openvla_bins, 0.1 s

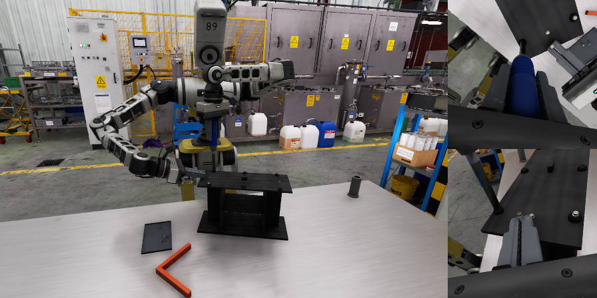R -80 90 837, 91 20 38, 30 32 -90, 2. L -38 -48 841, -1 94 35, -73 23 -65, 29. Base. Camera 570, 1 -94 -34

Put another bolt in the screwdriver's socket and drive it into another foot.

128 128 128 128 128 128 0 128 128 128 128 128 128 1 128 128 128
